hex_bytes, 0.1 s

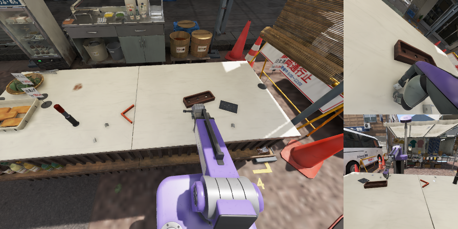R 170 872 617, -2 100 -8, 16 9 98, 7, tips 15 29 121, 15 67 123, 6 36 86, -9 31 78, -18 32 70. Base. Head -5 54. Camera 1653, 0 81 59, 100 0 0

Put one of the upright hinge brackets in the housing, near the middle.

8037F57AA800800800EA6800800800800800800800800800800800800800800800800800800800800
